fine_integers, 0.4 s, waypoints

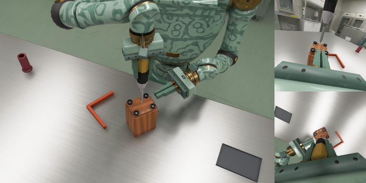R 499 -95 321, 12 5 -99, 38 -92 0, 33. L 453 -42 168, 58 -80 -14, -81 -58 0, 4. Base. Camera 1066 -32 933, -62 -9 -78, -14 99 0
49887,-9473,32103,-30524,-6052,-2004,3345,45315,-4169,16828,17881,-9190,15483,352,0,0,0

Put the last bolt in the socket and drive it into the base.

52289,-12625,31993,-30518,-6063,-2039,77,47156,-6747,16016,18915,-9793,14569,676,-4,-16,0
